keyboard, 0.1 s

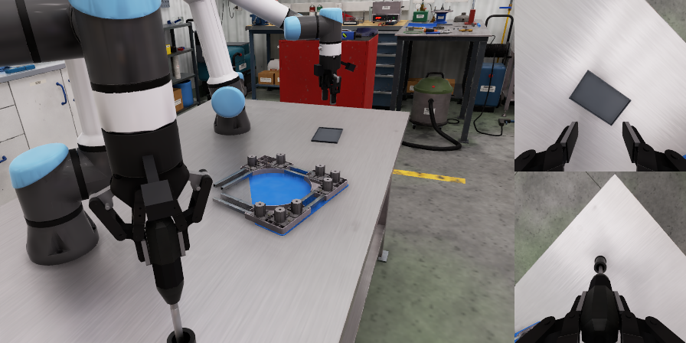R -125 268 378, 1 100 1, -94 1 -35, 34. L 246 373 1381, 1 100 -1, 27 -1 -96, 60. Camera 1283, -2 43 90, 100 4 0

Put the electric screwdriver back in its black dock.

R> f13 x9
